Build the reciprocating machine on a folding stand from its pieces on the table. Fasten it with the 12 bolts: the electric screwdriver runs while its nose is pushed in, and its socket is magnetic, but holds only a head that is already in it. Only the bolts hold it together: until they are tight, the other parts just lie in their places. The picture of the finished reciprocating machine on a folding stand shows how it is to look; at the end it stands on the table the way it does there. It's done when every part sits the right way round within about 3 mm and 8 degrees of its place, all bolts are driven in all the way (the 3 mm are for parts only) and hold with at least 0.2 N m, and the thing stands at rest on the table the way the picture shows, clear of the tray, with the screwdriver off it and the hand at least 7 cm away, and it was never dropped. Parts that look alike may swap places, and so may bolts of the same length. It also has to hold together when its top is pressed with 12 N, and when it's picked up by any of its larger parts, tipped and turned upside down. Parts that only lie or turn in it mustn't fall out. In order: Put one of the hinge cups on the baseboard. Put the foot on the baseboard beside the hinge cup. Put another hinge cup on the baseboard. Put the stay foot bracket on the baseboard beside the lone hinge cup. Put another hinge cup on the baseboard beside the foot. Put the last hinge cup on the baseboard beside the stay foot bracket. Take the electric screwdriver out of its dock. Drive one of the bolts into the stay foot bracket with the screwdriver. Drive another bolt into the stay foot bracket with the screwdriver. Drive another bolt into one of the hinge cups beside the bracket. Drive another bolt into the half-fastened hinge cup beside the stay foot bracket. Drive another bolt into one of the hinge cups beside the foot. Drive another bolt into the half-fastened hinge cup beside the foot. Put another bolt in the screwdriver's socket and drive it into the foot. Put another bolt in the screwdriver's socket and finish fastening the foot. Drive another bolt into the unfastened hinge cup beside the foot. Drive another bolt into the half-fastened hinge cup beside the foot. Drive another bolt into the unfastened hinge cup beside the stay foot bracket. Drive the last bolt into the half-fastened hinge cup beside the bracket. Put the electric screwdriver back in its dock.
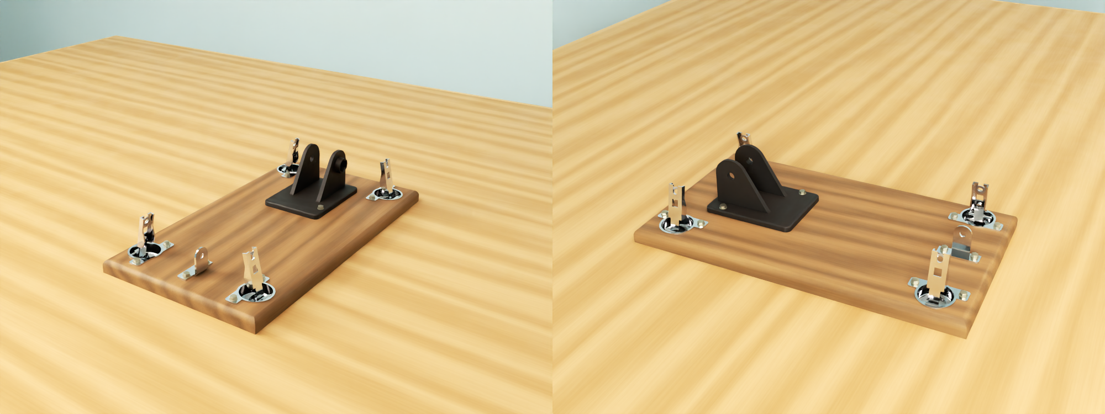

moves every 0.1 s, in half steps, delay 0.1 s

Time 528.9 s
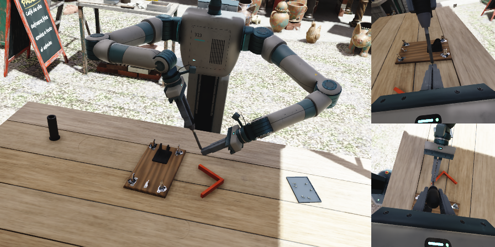C533 R517687545541591492484498401033e420635599 L533721542423562516520500598002e656657571

hold
R502498502
hold
R499498504513528496500
R500496502530568494500
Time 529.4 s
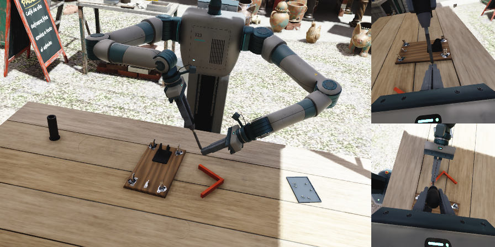C533 R517687545541591492481500402033e420634599 L533721542423562516520500598002e656657571

R498496502547604491500
R500496502555622488500e502480500
R500498502560630487500
R500498502560632487500
R500496502547606491500
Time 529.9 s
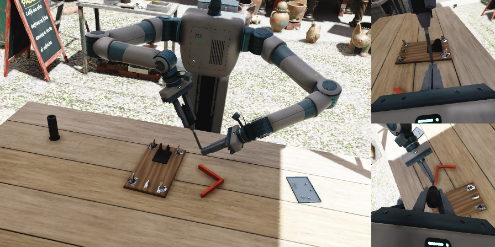C533 R517687545541591492420532448033e420631599 L533721542423562516520500598002e657658571

R500496502530566494500
R498496502
hold
hold
hold
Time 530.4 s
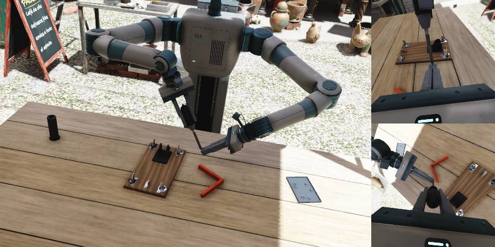C533 R517687545542591492411539477033e420630599 L532721542423562516520500598002e657658571

hold
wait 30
L499500504500500500514
L499500504500500500509
R499496504
L500498502
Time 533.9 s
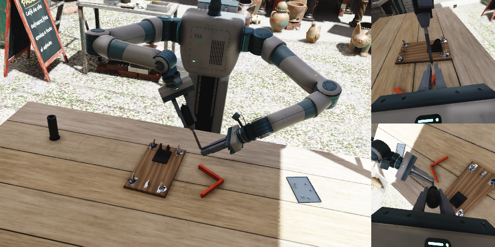C533 R517687545541591492411539477033e420630599 L533721542423562516520500598011e657658571

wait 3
L502496502
L504496501
R497492506 L517494497496502497500
R490488508500500502500 L532492494495502495500
R478482520499496506500 L560494485489504492500
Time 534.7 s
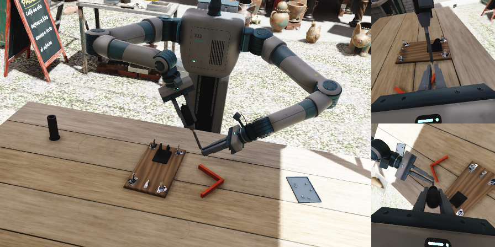C533 R517686545541591492411539477033e419629600 L535721541424563516521501598011e658658572

R463482535498490512500 L587498474482508486500
R445484552496482520500 L611504463475512481500
R432490566497476526500 L625508453472516476500e539466522
R424494575497474528500 L634514449471518472500
R419498580498472530500 L637514447469518470500
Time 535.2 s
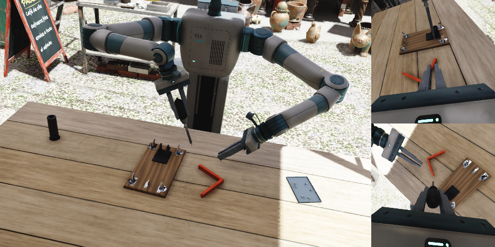C533 R507684554530595494409527467033e415625604 L555722534433573511529512595011e666652577

R419498582500470531500 L637516447470520468500
R419500582500470531500 L637516447470520468500
R421504582502470531500e476474530 L639516448472522468500e521474516
R421514580502470531500 L641514448474522468500
R431528570505472527500 L641512448474524466500
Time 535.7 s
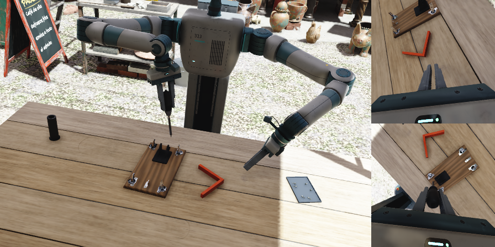C533 R491685570511599497414508449033e409620611 L582725523450587503545523586011e673647581

R442546556504476523500 L642514450476524465500
R459560535503484515500 L640512450476524465500e512482511
R474568517 L640512450478524465500
R487560506501496504500 L639512448478526465500
R494548501 L639514448481526464500
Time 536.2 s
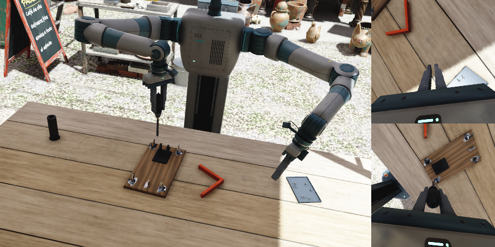C533 R483697576501600500420500440033e406624612 L610728512470595495564524573011e676644584

R498530502 L636518449483526464500e498492498
L628522452484524466500
L605528461487520471500
L579534473490514478500
L548534485
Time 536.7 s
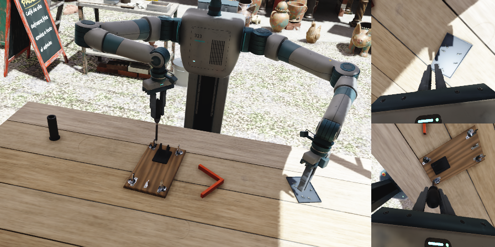C533 R483701576500600500420500440033e406626612 L633733503489599489578515560011e677644585

L524528494
L508518500
hold
hold
hold
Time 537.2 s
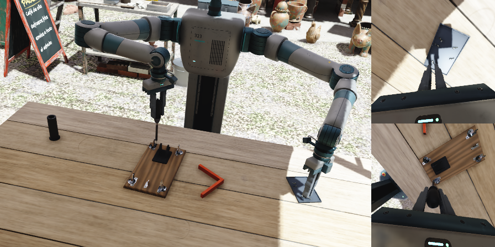C533 R483701576500600500420500440033e406626612 L636737502492599488580514559011e676645584

hold
hold
hold
hold
hold
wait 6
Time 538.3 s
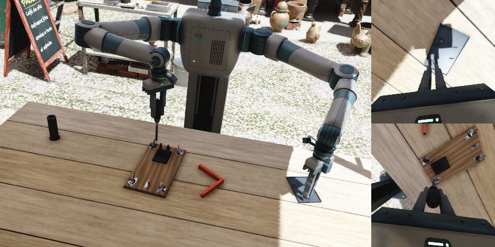C533 R483701576500600500420500440033e406626612 L636737502492599488580514559011e676645584

hold
hold
hold
hold
hold
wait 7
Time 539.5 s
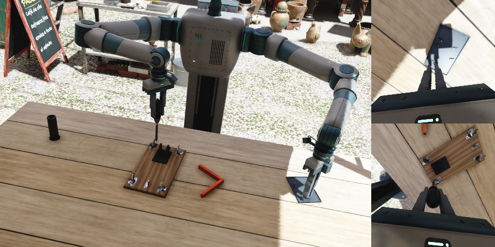C533 R483701576500600500420500440033e406626612 L636737502492599488580514559011e676645584

hold
hold
hold
hold
hold
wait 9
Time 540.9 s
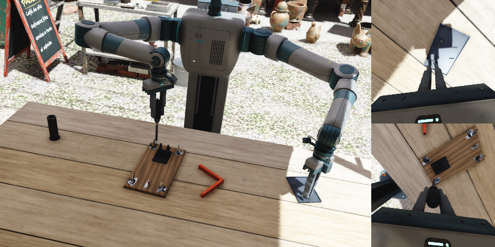C533 R483701576500600500420500440033e406626612 L636737502492599488580514559011e676645584

hold
hold
hold
hold
hold
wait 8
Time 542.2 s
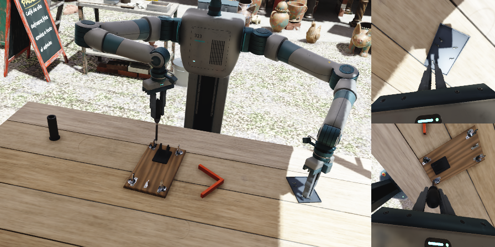C533 R483701576500600500420500440033e406626612 L636737502492599488580514559011e676645584

hold
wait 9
R500498502 L497498506501506496500
R498502502 L494500511506518489500
R498506502 L493500517509528483500
R496508501 L490500518512534480500
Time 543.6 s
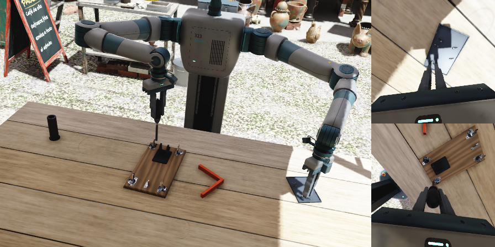C533 R483701576500600500420500440033e406627612 L636738503494599489583511555011e675645583

R496508501 L488502520510530482500
R498508502 L481506523507520487500
R498508502 L481512523
R500506502 L486518518e490502490
R500504502e503500496 L494518511
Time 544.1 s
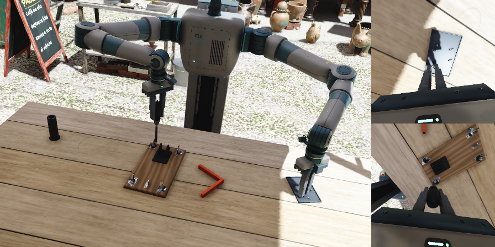C533 R483703576500600500420500440033e406628612 L633739506502600495591500542011e672645580

L495516505e489506492
hold
hold
L499504504
hold
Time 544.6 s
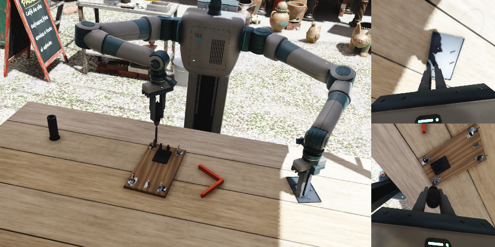C533 R483704576500600500420500440033e406628612 L633742507503600495591500542010e671645580

hold
hold
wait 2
R499498504 L498498502500500500503
R501502504 L498498502500500500503
R501504504 L496498501500500500494
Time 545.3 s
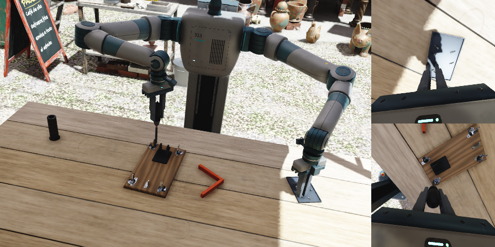C533 R483704576500600500420500440033e406628612 L633742507503600495591500542013e671645580

R499506506
R495504505
R493500503 L500498502
R496500499 L500498508500500500497
R498498498 L500496518
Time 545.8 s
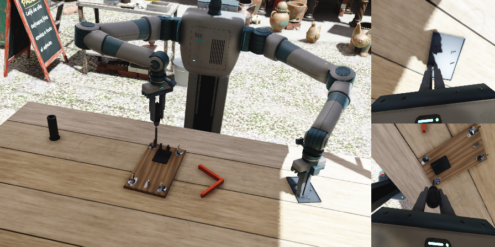C533 R482705576501600500420500440033e406628612 L632742507503600495591500542006e671645580

R500498498 L502496529
R502498502 L501496535500500500507
L502496531
R499498504
L500496512
